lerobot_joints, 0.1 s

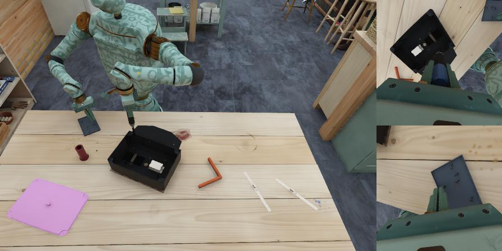R joints 50 36 -72 114 78 -81 47, 385 -48 51, 6 42 -91, 73 -64 -24, 2. L joints 115 65 -93 116 143 -121 50, 420 302 324, 1 -1 -100, -69 -72 0, 27. Torso joints 319. Base. Camera 946 849 1083, -59 -28 -76, -48 88 4
{"right_j1.pos": 49.9, "right_j2.pos": 35.5, "right_j3.pos": -72.4, "right_j4.pos": 113.6, "right_j5.pos": 78.4, "right_j6.pos": -80.8, "right_j7.pos": 47.1, "right_grip.pos": 2, "left_j1.pos": 115.1, "left_j2.pos": 64.6, "left_j3.pos": -92.9, "left_j4.pos": 116.5, "left_j5.pos": 143.4, "left_j6.pos": -120.7, "left_j7.pos": 50.0, "left_grip.pos": 25, "t1.pos": 319.3, "forward.pos": 0.0, "left.pos": 0.0, "turn_left.pos": 0.0}

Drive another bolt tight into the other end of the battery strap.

{"right_j1.pos": 48.6, "right_j2.pos": 34.8, "right_j3.pos": -69.0, "right_j4.pos": 112.0, "right_j5.pos": 81.8, "right_j6.pos": -77.5, "right_j7.pos": 60.1, "right_grip.pos": 3, "left_j1.pos": 113.8, "left_j2.pos": 57.0, "left_j3.pos": -90.4, "left_j4.pos": 117.5, "left_j5.pos": 143.7, "left_j6.pos": -119.0, "left_j7.pos": 44.9, "left_grip.pos": 0, "t1.pos": 319.4, "forward.pos": 0.0, "left.pos": 0.0, "turn_left.pos": 0.0}
